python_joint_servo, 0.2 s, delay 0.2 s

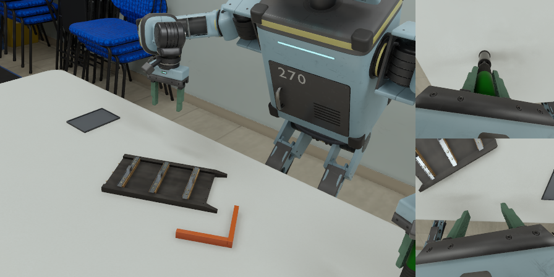R joints 83 65 -49 131 -96 105 -136, 387 -301 902, 0 0 -100, 27 -96 0, 70. L joints 117 59 -85 77 88 -93 -2, 569 461 918, 2 0 -100, -33 -94 0, 31. Torso joints 381. Base. Camera 1240 487 1461, -70 -51 -50, -63 78 8
right.servo_j([1.443, 1.126, -0.848, 2.282, -1.679, 1.839, -2.365])
right.gripper.move(0.070)
left.servo_j([2.043, 1.038, -1.475, 1.338, 1.539, -1.615, -0.038])
left.gripper.move(0.031)
torso.move(0.381)
base.move(0.000, 0.000, 0.000)

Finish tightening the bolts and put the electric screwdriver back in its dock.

right.servo_j([1.441, 1.127, -0.849, 2.282, -1.680, 1.838, -2.365])
left.servo_j([2.040, 1.037, -1.475, 1.337, 1.538, -1.614, -0.037])
left.gripper.move(0.000)
